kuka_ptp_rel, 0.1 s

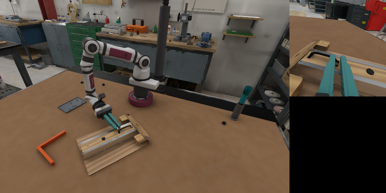R joints 37 62 115 48 93 -30, 350 26 72, 38 90 -21, 92 -38 7, 10. Camera 785 337 599, -78 -30 -55, -39 92 4

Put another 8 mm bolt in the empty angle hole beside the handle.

PTP_REL {A1 1.45, A2 -2.64, A3 0.87, A4 -0.94, A5 -0.77, A6 2.70}
GRIP(15.0)
